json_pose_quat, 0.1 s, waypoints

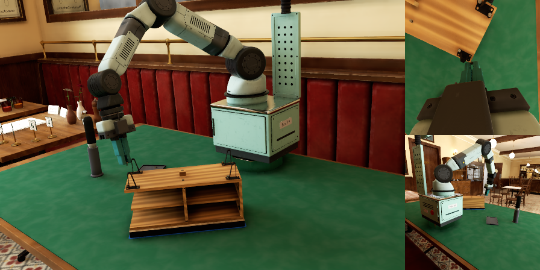R 539 -76 177, 2 23 -97, 99 -14 -1, 6. Camera 1178 846 573, -69 -66 -30, -67 74 -8
{"arm": {"position": [0.539, -0.076, 0.177], "rotation": [0.079, -0.751, -0.651, -0.083], "gripper": 0.006}}

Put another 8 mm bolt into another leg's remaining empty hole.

{"arm": {"position": [0.529, -0.073, 0.153], "rotation": [0.079, -0.752, -0.649, -0.082], "gripper": 0.005}}
